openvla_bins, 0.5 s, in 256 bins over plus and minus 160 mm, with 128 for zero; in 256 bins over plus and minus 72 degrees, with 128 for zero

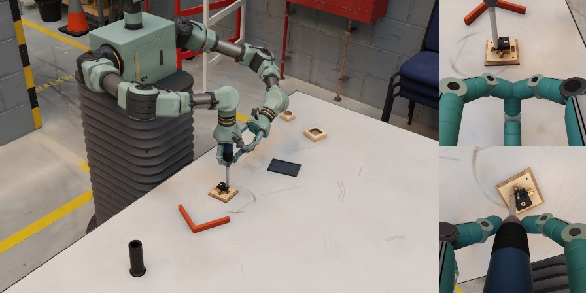R 26 44 1823, 2 82 57, -100 -2 6, 24, tips 0 -21 145, 17 9 144, -17 10 145. L 84 11 1951, -56 77 -32, -81 -58 3, 0, tips 0 6 132, 6 -3 132, -5 -3 132. Base. Camera 1204, 2 -83 -56

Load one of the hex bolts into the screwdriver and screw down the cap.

128 124 126 128 128 128 16 128 128 128 127 128 127 128 128 128 128 128 128 128 128 128 15 128 128 128 128 128 128 128 128 128 128 128 128
